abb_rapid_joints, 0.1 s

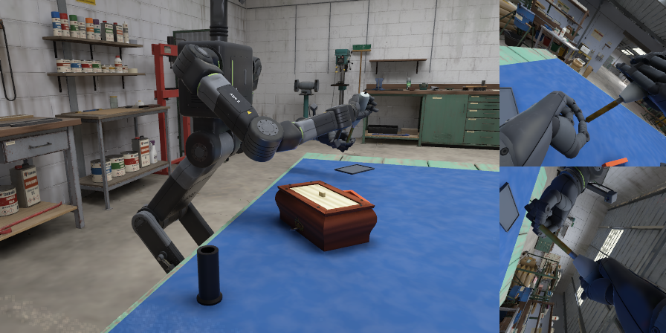R joints 51 17 -63 90 -52 13 32, 525 149 269, 79 60 -9, -55 78 30, 0, tips 18 67 115, 21 78 126, 4 42 122, -12 59 120, -28 64 109. L joints -14 11 4 123 39 -36 53, 437 173 142, 51 -80 -32, -84 -54 0, 0, tips 18 -41 105, 19 -54 107, 6 -45 63, -10 -43 56, -22 -41 51. Torso joints 312. Base. Camera 594 -1248 401, -35 91 -24, 93 36 -1
T_ROB_R: MoveAbsJ [51.3,17.4,-63.4,89.5,-52.2,13.1,32.4], vmax, fine, tool0;
T_ROB_R: g_MoveTo 0.0;
T_ROB_R: Set_thumb [17.8,66.5,115.3];
T_ROB_R: Set_index [20.7,78.1,125.8];
T_ROB_R: Set_middle [4.4,41.9,121.7];
T_ROB_R: Set_ring [-12.5,59.4,120.1];
T_ROB_R: Set_little [-28.2,64.4,108.7];
T_ROB_L: MoveAbsJ [-13.6,11.2,3.6,122.8,39.0,-35.9,52.7], vmax, fine, tool0;
T_ROB_L: g_MoveTo 0.0;
T_ROB_L: Set_thumb [18.2,-41.3,105.4];
T_ROB_L: Set_index [19.0,-53.7,106.8];
T_ROB_L: Set_middle [6.4,-45.2,62.9];
T_ROB_L: Set_ring [-9.8,-42.7,56.4];
T_ROB_L: Set_little [-21.6,-41.5,51.3];
Set_torso [312.5];
Set_base [0.0,0.0,0.0];

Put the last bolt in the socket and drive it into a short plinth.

T_ROB_R: MoveAbsJ [51.5,17.5,-63.7,89.7,-52.2,12.6,32.8], vmax, fine, tool0;
T_ROB_R: Set_thumb [19.7,85.6,102.3];
T_ROB_R: Set_index [20.0,73.0,125.7];
T_ROB_R: Set_middle [5.6,35.6,118.4];
T_ROB_R: Set_ring [-12.3,59.8,119.9];
T_ROB_R: Set_little [-28.0,64.6,108.6];
T_ROB_L: MoveAbsJ [-13.6,11.4,3.8,123.0,39.2,-36.1,52.8], vmax, fine, tool0;
T_ROB_L: g_MoveTo 0.2;
T_ROB_L: Set_thumb [20.2,-55.4,97.1];
T_ROB_L: Set_index [23.0,-38.0,94.7];
T_ROB_L: Set_middle [6.3,-44.5,62.8];
T_ROB_L: Set_ring [-10.7,-42.8,56.5];
T_ROB_L: Set_little [-21.1,-41.1,52.2];
Set_base [0.0,0.1,0.0];
